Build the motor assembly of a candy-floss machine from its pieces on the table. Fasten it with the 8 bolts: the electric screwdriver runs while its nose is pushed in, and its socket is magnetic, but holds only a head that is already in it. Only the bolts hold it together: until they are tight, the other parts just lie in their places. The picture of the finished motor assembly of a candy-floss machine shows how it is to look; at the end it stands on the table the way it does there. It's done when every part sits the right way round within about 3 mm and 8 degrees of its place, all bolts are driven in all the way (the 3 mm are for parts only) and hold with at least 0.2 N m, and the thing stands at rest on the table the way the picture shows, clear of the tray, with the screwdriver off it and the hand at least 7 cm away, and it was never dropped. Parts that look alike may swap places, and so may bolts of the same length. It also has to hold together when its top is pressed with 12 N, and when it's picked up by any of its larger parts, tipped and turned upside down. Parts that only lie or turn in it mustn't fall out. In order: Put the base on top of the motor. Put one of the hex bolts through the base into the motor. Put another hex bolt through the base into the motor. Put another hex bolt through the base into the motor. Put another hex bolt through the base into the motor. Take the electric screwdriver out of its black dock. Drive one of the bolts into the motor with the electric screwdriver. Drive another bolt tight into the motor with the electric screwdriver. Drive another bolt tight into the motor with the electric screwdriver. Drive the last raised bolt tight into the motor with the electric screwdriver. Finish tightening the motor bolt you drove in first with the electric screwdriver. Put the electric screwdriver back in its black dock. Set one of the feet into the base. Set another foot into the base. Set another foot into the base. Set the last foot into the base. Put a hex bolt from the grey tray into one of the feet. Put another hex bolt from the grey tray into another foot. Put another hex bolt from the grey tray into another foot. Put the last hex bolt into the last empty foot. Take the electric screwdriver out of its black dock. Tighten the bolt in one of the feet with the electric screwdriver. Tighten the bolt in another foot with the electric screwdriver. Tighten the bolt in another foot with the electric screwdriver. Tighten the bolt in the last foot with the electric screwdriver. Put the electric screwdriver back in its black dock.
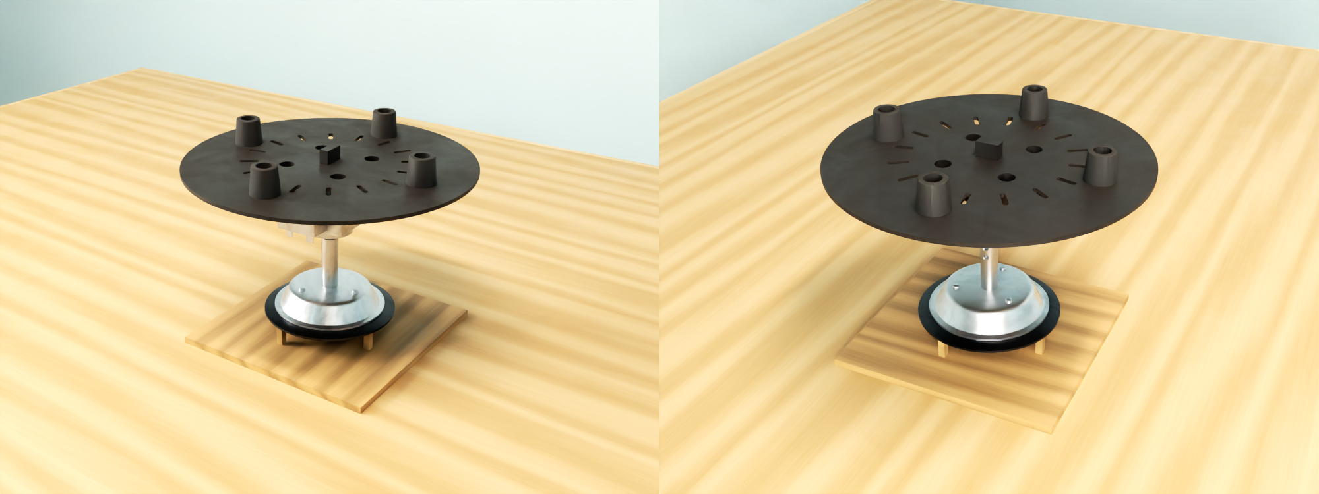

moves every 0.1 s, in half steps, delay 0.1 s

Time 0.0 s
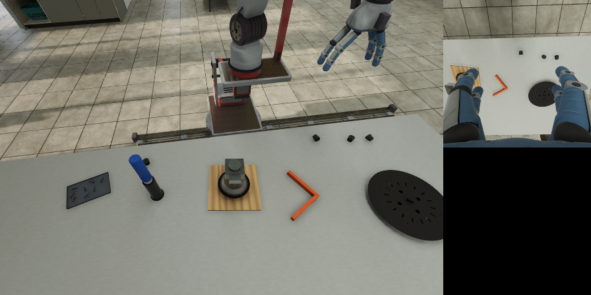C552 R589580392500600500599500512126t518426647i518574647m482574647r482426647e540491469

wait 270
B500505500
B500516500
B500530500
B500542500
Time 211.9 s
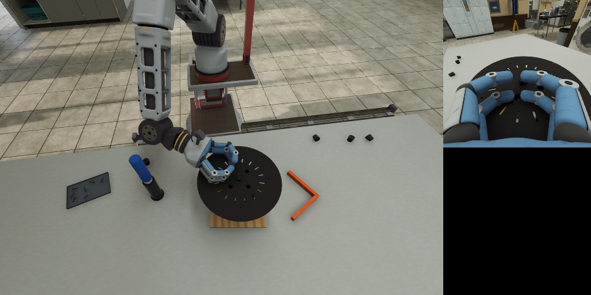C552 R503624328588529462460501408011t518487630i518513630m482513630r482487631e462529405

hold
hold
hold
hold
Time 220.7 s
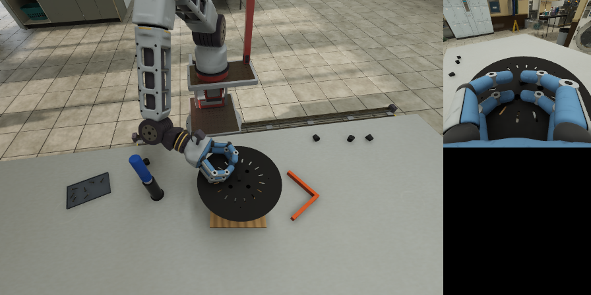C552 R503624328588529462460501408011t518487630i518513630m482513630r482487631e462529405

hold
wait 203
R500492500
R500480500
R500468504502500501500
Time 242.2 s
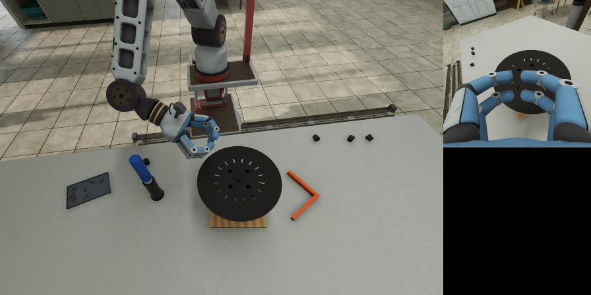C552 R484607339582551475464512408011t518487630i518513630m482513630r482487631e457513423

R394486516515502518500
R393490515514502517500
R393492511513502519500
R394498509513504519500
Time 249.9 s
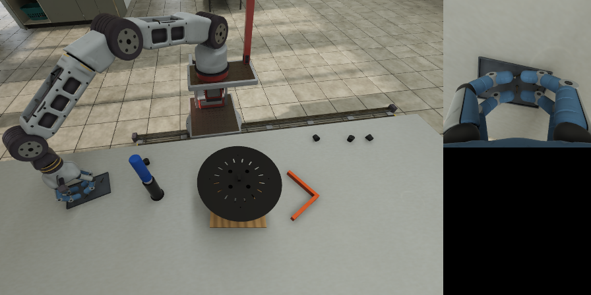C552 R370662331505600494421500438011t518487630i518513630m482513630r482487631e421565405

R500528500
R500526500
R500520500
R500514500
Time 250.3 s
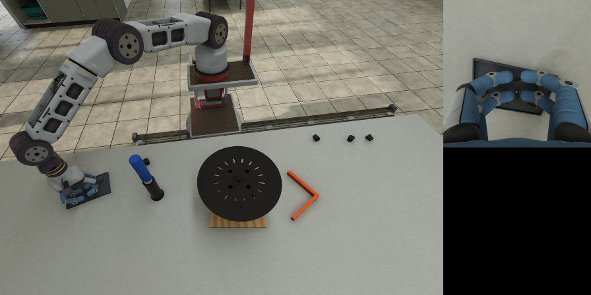C552 R371667331505600494421500438011t518487630i518513630m482513630r482487631e420568404

hold
hold
hold
hold
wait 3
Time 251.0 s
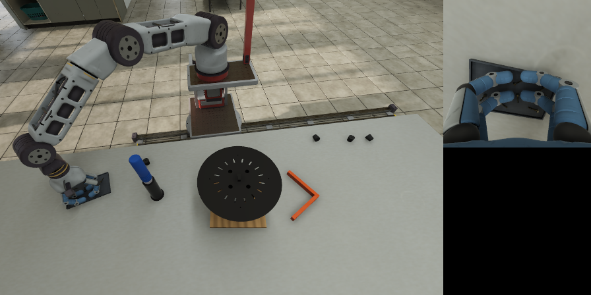C552 R371669331505600494421500438011t518487630i518513630m482513630r482487631e420568404

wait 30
R500498500
R498498499500502500500
hold
R499502502
R499502502
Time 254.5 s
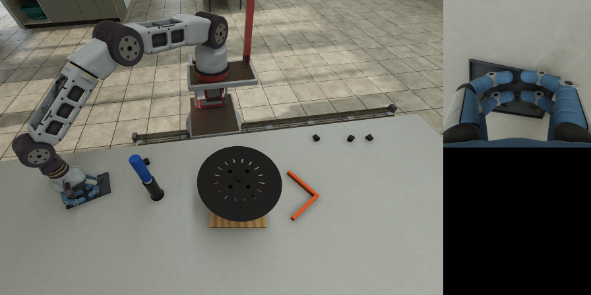C552 R370668331505600494421500439011t518487630i518513630m482513630r482487631e420569404

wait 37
Rt500502500i500498500m500498500r500502500
Ri500498499m500498499r500502499
R500502500t500503499i500496498m500496498r500504498
Ri500496498m500496498r500504498
Rt500502499
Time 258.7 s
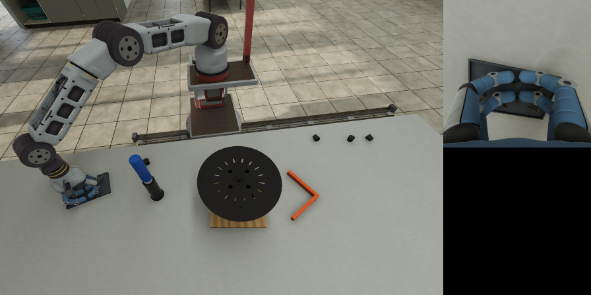C552 R370669331505600494421500439005t518490630i518510629m482510629r482490629e420569404

Rr500503499
Rt500501500i500498500m500498500
Rt500501500
hold
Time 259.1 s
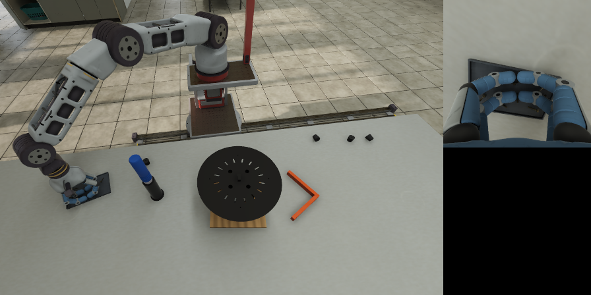C552 R370669331505600494421500439001t518491629i518507629m482509629r482491629e420569404

hold
hold
hold
hold
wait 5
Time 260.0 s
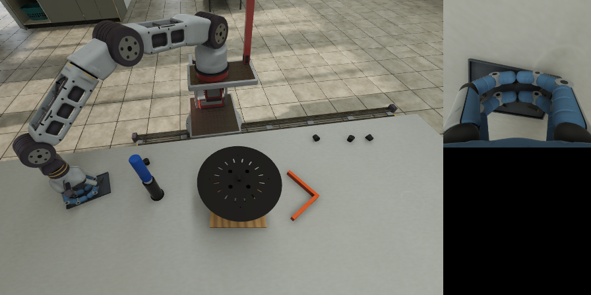C552 R370669331505600494421500439000t518491629i518507629m482509629r482491629e420569404

hold
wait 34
R500498500
R500494500
R500490500
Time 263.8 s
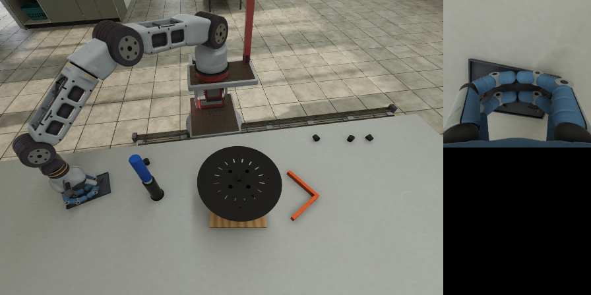C552 R370668331505600494421500439000t518491629i518507629m482509630r482491629e420568404

R500486500
hold
hold
hold
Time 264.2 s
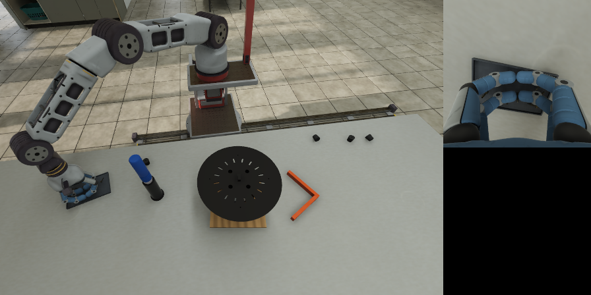C552 R370666331505600494421500439000t518491629i518507629m482509630r482491629e420567405

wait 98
R500496500
R500480500501500498500
R503460504500498496500
R506442510499494493500
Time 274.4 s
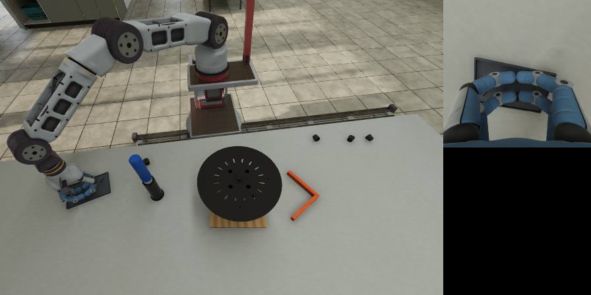C552 R371662332506600494421501438000t518491629i518507629m482509630r482491629e420565405

R512430516498488487500
R523418520499484481500
R535410524498484478500
R545410525498484478500
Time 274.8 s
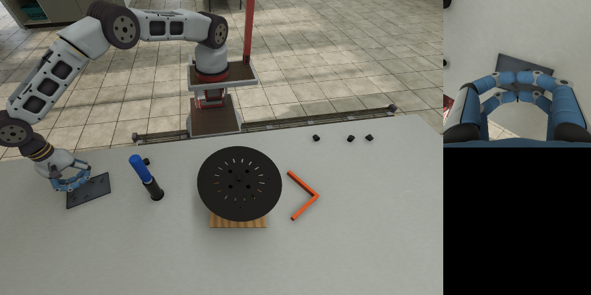C552 R376645336519598494429509431000t518491629i518507629m482509630r482491629e421554410

R553412525498482478500
R562420521497482477500
R568428518497482477500
R575436514497482477500
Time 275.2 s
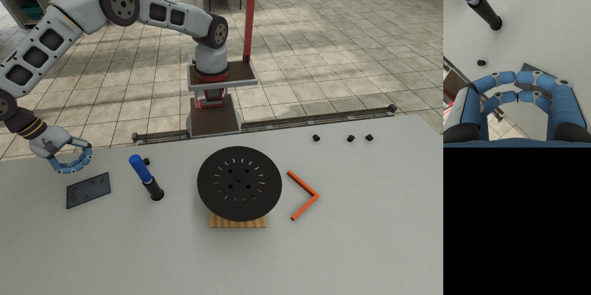C552 R389627341534594495440517422000t518491629i518507629m482509630r482491629e425542415

R581442511497484477500
R586446509495484476500
R590452507494484478500
R595458507496484479500
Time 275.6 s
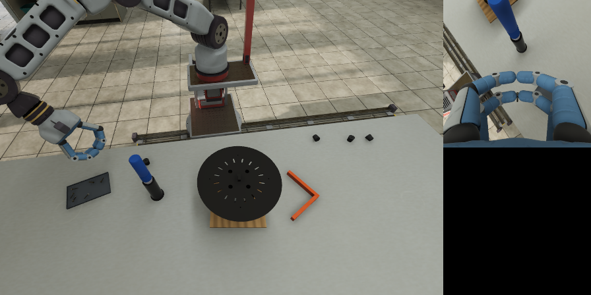C552 R408615343549587496454523414000t518491629i518507629m482509630r482491629e431532418

R597464506496484479500
R598468505494484478500
R599470503494484478500
R600474501494486478500
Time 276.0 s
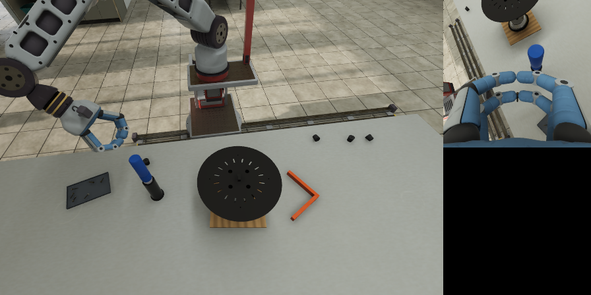C552 R430607344562578499468525409000t518491629i518507629m482509630r482491629e439525419

R601476499491486479500
R601476499491486479500
R604480499491486479500
R603484496491488479500
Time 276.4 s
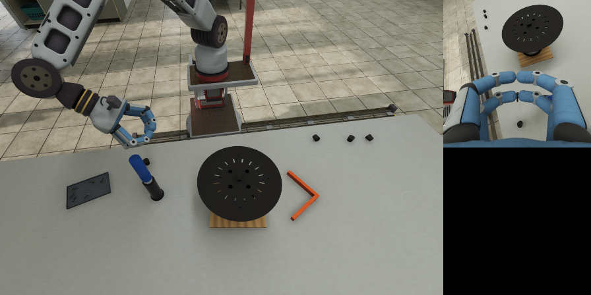C552 R452602344573568502481523404000t518491629i518507629m482509630r482491629e447520419

R603490492492488477500
R604494490490486476500
R605496488490486476500
R602496486490488476500
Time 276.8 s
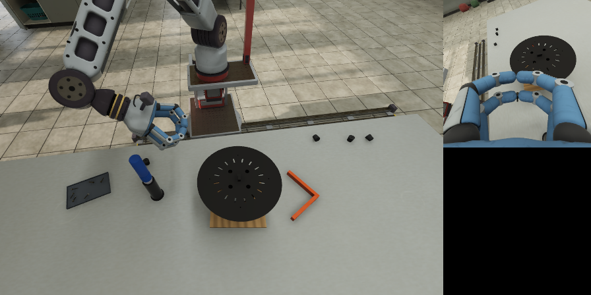C552 R476600343583555505494518402000t518491629i518507629m482509630r482491629e454520416

R598498484489488475500
R599500482486488472500
R600504478484488471500
R594508475484488471500
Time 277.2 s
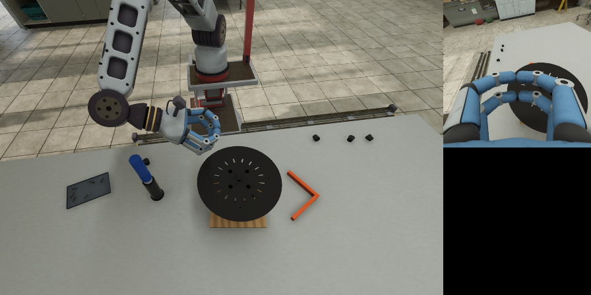C552 R498599339592538509506508401000t518491629i518507629m482509630r482491629e461524410

R586512473486490472500
R574514470492494482500
R559514469
R536512468499500497500
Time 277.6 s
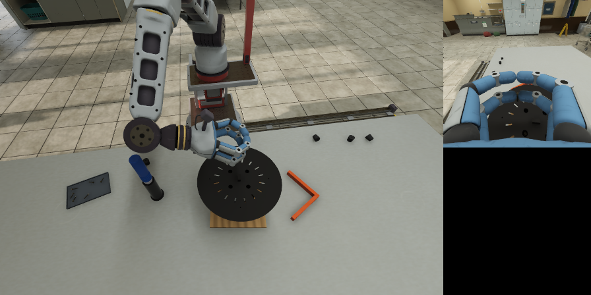C552 R515602333596527512513501401000t518491629i518507629m482509630r482491629e468532402

R516510468
R505506482
hold
hold
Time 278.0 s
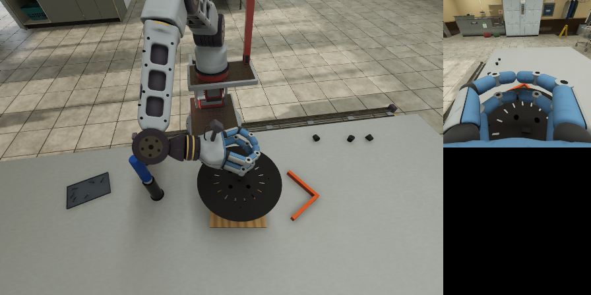C552 R517603329596526512513500401000t518491629i518507629m482509630r482491629e469535399

hold
R498500499
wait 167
R500502500
R499516502
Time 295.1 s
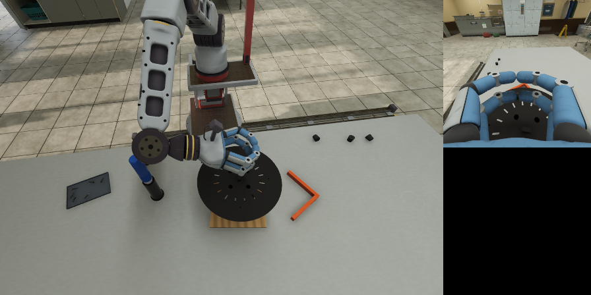C552 R517603328596526512512500401000t518491629i518507629m482509630r482491629e469535399

R499530502498500499500
R499540502
R498544503497500501500
R497544505
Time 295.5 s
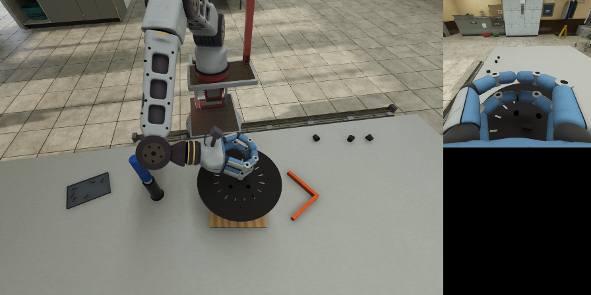C552 R516611329596526512512499401000t518491629i518507629m482509630r482491629e468539397

R497542505
R498538503
R499530502
R500524500
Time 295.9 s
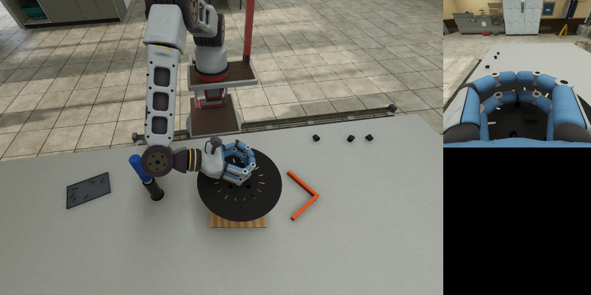C552 R516619330596526512512499401000t518491629i518507629m482509630r482491629e468543395

R498518499
R498514499
R496512500
R493508501
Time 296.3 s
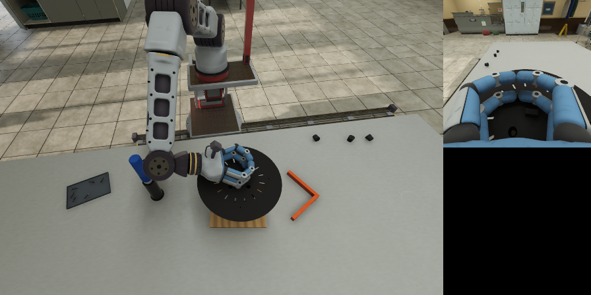C552 R515623330596526512512499401000t518491629i518507629m482509630r482491629e467545393

R493502501
hold
Rt500502500i500499500m500496499r500503499
hold
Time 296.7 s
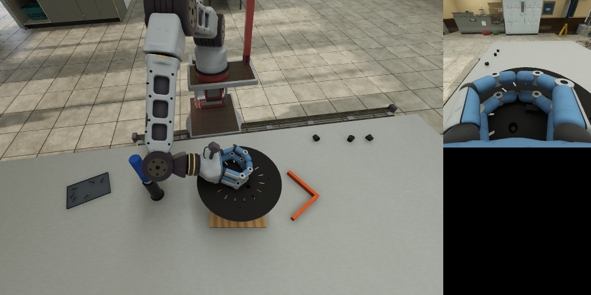C552 R515623330596526512512499401000t518492629i518507629m482509630r482491629e467545393

Rt500501500
hold
hold
Rm500497498
hold
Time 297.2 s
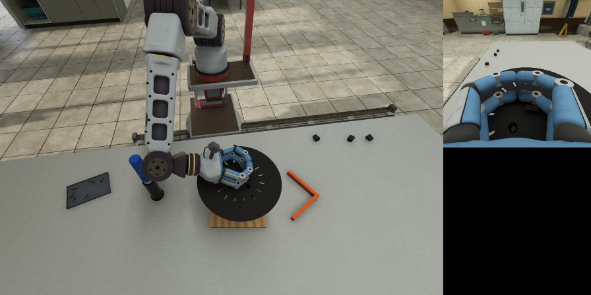C552 R515623330596526512512499401000t518492630i518507629m482509630r482491630e467545393

hold
hold
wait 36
R501500498
R503500499
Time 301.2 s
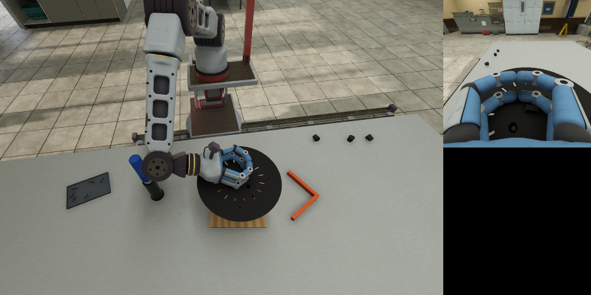C552 R515623330596526512512499401000t518492630i518507629m482509630r482491630e467545393

R505502498503500499500
R505502498505500498500
R505502498
hold
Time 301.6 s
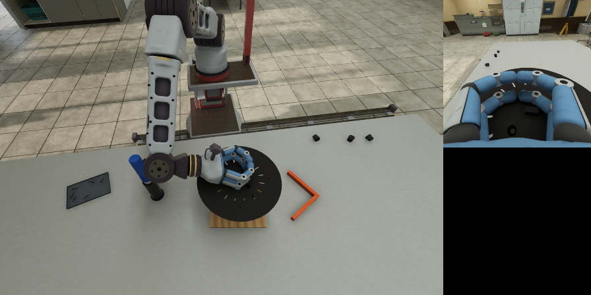C552 R516623329596525512512501401000t518492630i518507629m482509630r482491630e467546393

hold
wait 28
R500500500503500499500
R498500499504500500500
hold
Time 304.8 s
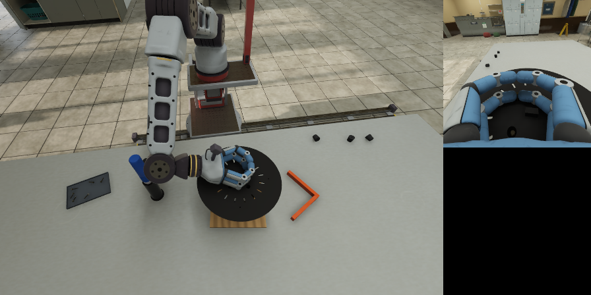C552 R516623329596525513512503401000t518492630i518507629m482509630r482491630e467547393

R500500500
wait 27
R500500500501500498500
R500500500504500497500
hold
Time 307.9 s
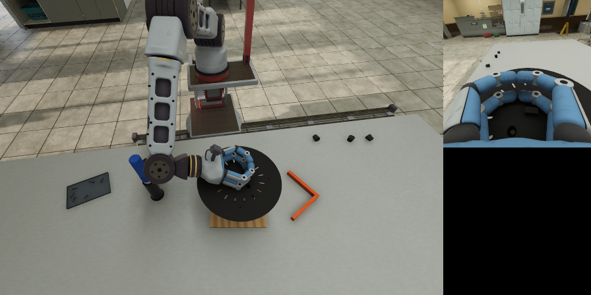C552 R516623329596524513512504401000t518492630i518507629m482509630r482491630e467547392

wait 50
Rt500498500i500502500m500499499r500501499
Rt500496501i500505501m500503500r500497500
Rt500495501i500506502m500504500r500496501
Rr500496501
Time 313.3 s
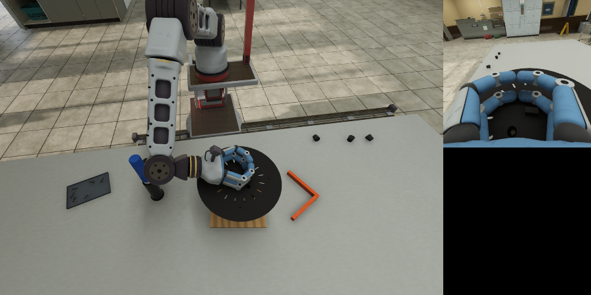C552 R516623329596524513512505401004t518490630i518510629m482510630r482490630e467547392

hold
hold
hold
hold
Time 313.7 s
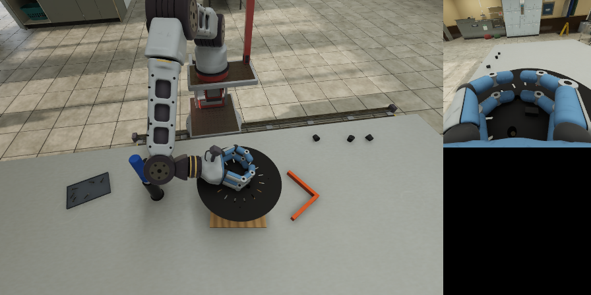C552 R516623329596524513512505401010t518487631i518513631m482513630r482487630e467547392

hold
hold
hold
hold
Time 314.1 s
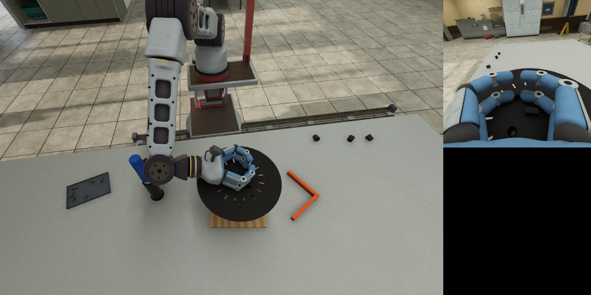C552 R516623329596524513512505401010t518487631i518513631m482513630r482487631e467547392

hold
hold
hold
hold
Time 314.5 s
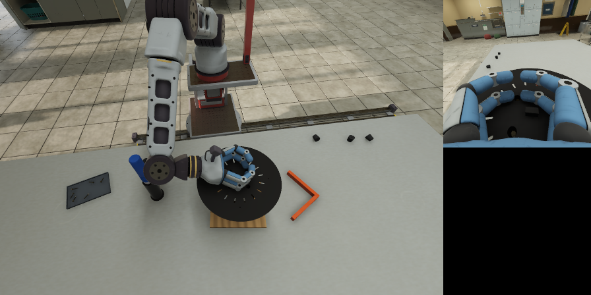C552 R516623329596524513512505401010t518487631i518513631m482513630r482487631e467547392

hold
hold
hold
hold
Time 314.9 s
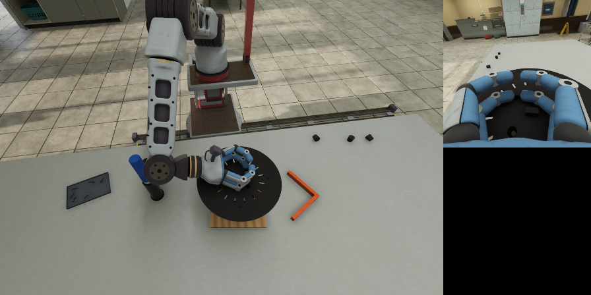C552 R516623329596524513512505401010t518487631i518513631m482513630r482487631e467547392

hold
hold
hold
hold
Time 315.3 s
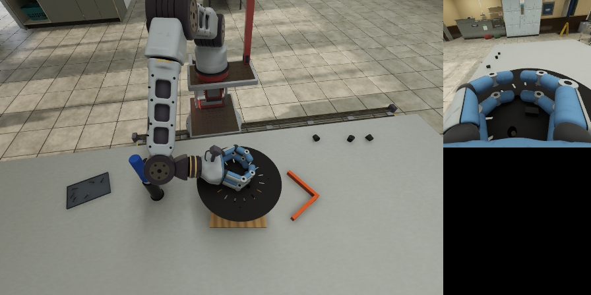C552 R516623329596524513512505401010t518487631i518513631m482513630r482487631e467547392

hold
hold
hold
hold
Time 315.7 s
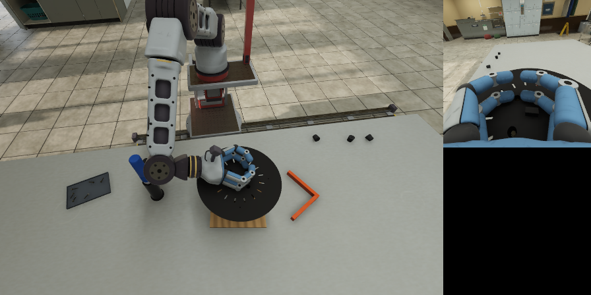C552 R516623329596524513512505401010t518487631i518513631m482513630r482487631e467547392

hold
hold
hold
hold
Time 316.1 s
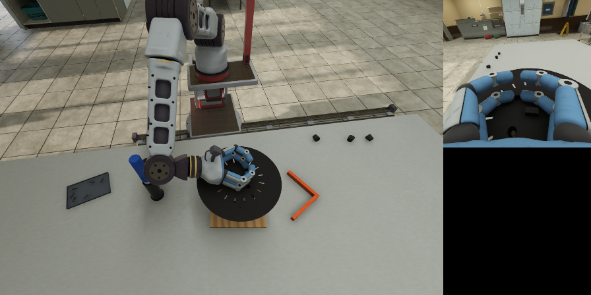C552 R516623329596524513512505401010t518487631i518513631m482513630r482487631e467547392

hold
hold
hold
hold
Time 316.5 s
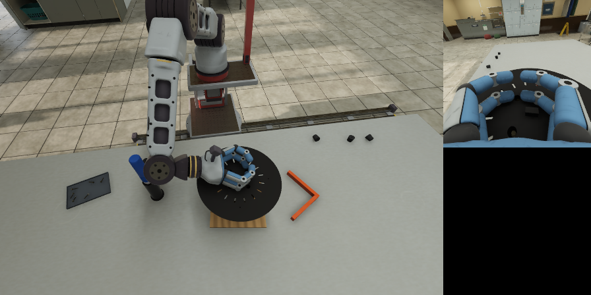C552 R516623329596524513512505401010t518487631i518513631m482513630r482487631e467547392

hold
hold
hold
hold
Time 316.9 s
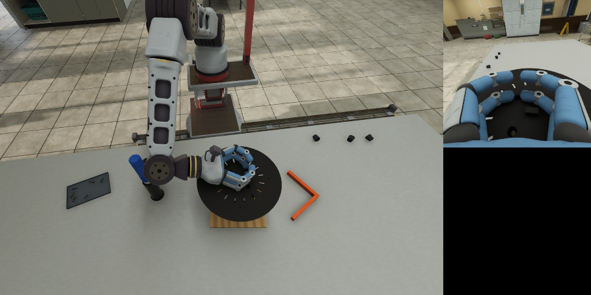C552 R516623329596524513512505401010t518487631i518513631m482513630r482487631e467547392

hold
hold
hold
hold
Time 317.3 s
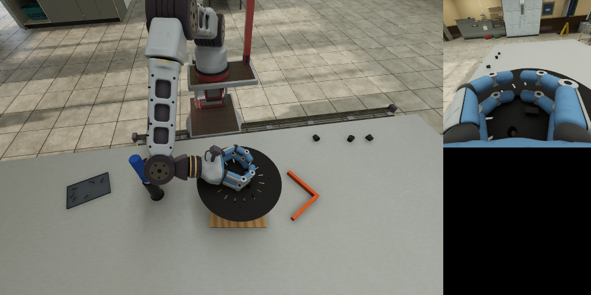C552 R516623329596524513512505401010t518487631i518513631m482513630r482487631e467547392

hold
hold
hold
hold
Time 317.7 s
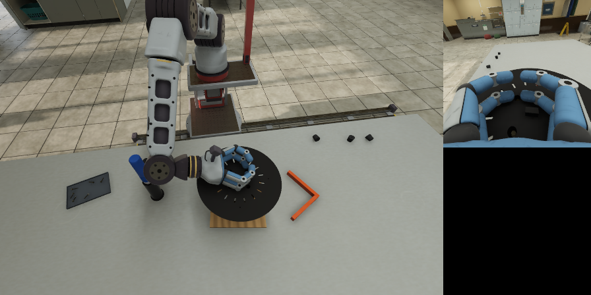C552 R516623329596524513512505401010t518487631i518513631m482513630r482487631e467547392

hold
hold
hold
hold
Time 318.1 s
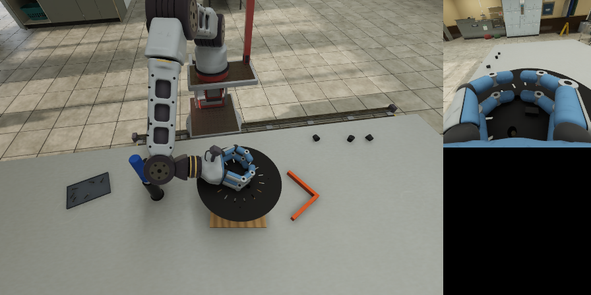C552 R516623329596524513512505401010t518487631i518513631m482513630r482487631e467547392

hold
hold
hold
hold
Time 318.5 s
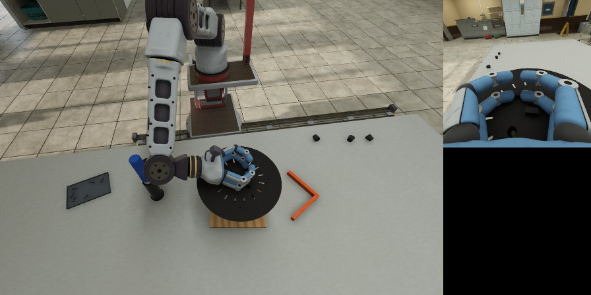C552 R516623329596524513512505401010t518487631i518513631m482513630r482487631e467547392

hold
hold
hold
hold
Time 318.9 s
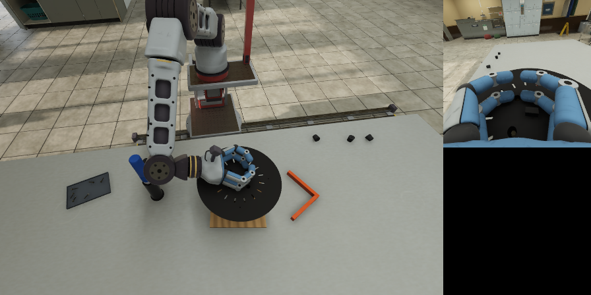C552 R516623329596524513512505401010t518487631i518513631m482513630r482487631e467547392

hold
hold
hold
hold
